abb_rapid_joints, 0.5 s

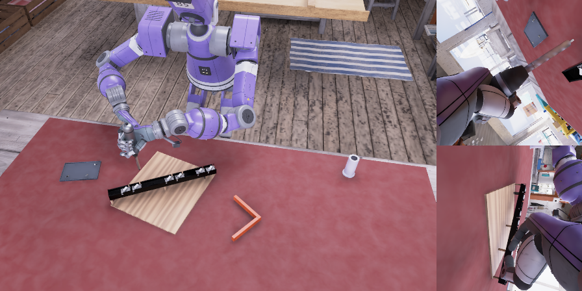R joints 23 57 -7 128 59 -34 -74, 489 -213 83, 83 -6 -56, 6 100 -1, 3, tips 17 34 107, 18 60 108, 6 43 74, -10 40 66. L joints 82 8 -46 86 56 -36 -101, 661 -140 218, 93 -34 -16, 36 93 10, 0, tips 36 -65 102, 20 -36 70, 5 -35 69, -9 -32 64. Torso joints 356. Base. Camera 1408 366 1082, -70 -16 -70, -21 98 -1
T_ROB_R: MoveAbsJ [22.6,57.5,-7.1,128.3,58.9,-34.3,-73.8], vmax, fine, tool0;
T_ROB_R: g_MoveTo 2.9;
T_ROB_R: Set_thumb [17.3,33.8,106.7];
T_ROB_R: Set_index [18.2,60.3,107.6];
T_ROB_R: Set_middle [6.2,43.1,74.1];
T_ROB_R: Set_ring [-9.8,40.2,66.1];
T_ROB_L: MoveAbsJ [81.7,8.3,-46.1,85.6,55.5,-36.0,-100.9], vmax, fine, tool0;
T_ROB_L: g_MoveTo 0.0;
T_ROB_L: Set_thumb [36.1,-65.1,102.0];
T_ROB_L: Set_index [19.8,-36.0,70.2];
T_ROB_L: Set_middle [5.1,-35.0,69.1];
T_ROB_L: Set_ring [-8.9,-31.5,64.5];
Set_torso [356.3];
Set_base [0.0,0.0,0.0];

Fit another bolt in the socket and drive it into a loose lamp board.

T_ROB_R: MoveAbsJ [36.4,47.4,-5.6,126.1,43.2,-65.3,-41.3], vmax, fine, tool0;
T_ROB_R: g_MoveTo 2.4;
T_ROB_R: Set_thumb [17.4,33.9,106.7];
T_ROB_R: Set_index [18.2,60.1,108.0];
T_ROB_R: Set_middle [6.2,43.3,74.0];
T_ROB_R: Set_ring [-9.8,40.1,65.6];
T_ROB_L: MoveAbsJ [82.8,7.4,-46.7,79.1,57.9,-32.9,-104.5], vmax, fine, tool0;
T_ROB_L: Set_thumb [34.1,-69.8,99.3];
T_ROB_L: Set_index [20.8,-43.0,56.2];
T_ROB_L: Set_middle [6.0,-44.1,58.1];
T_ROB_L: Set_ring [-10.3,-42.6,52.1];
Set_base [0.1,-0.1,0.0];
